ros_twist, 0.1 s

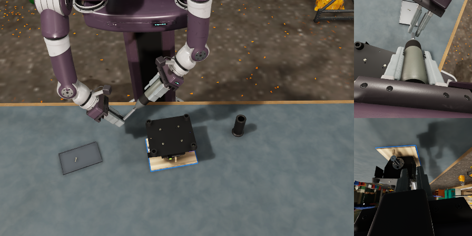R 433 -85 126, 7 65 -76, -98 -11 -19, 17. L 399 37 236, 21 -69 -70, -95 -30 1, 35. Base. Camera 1145 117 1101, -59 1 -81, 2 100 -1

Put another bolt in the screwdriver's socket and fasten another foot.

right_twist: {linear: {x: -0.003, y: -0.003, z: 0.003}, angular: {x: 0.00, y: 0.00, z: 0.00}}
right_gripper: {position: 0.018}
left_twist: {linear: {x: 0.000, y: 0.000, z: 0.000}, angular: {x: 0.00, y: 0.00, z: 0.00}}
left_gripper: {position: 0.026}
cmd_vel: {linear: {x: 0.000, y: 0.000}, angular: {z: 0.00}}
